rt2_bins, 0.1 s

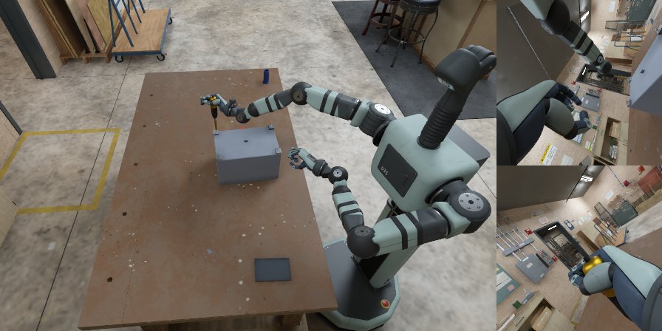R 622 -704 394, 98 -19 10, -19 -98 6, 0, tips 13 34 101, 18 37 103, 4 32 102, -10 38 102. L 393 -255 361, 67 -47 -57, -8 72 -69, 6, tips 14 -26 91, 15 -53 92, 5 -37 62, -9 -34 55. Base. Camera 817 465 1251, -22 -63 -75, -94 33 0

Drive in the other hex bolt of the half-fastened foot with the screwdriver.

0 128 129 128 128 128 128 255 128 128 128 128 128 128 128 128 128 128 128 128 128 128 128 128 128 128 236 128 128 128 128 128 128 128 128 128 128 128 128 128 128 128
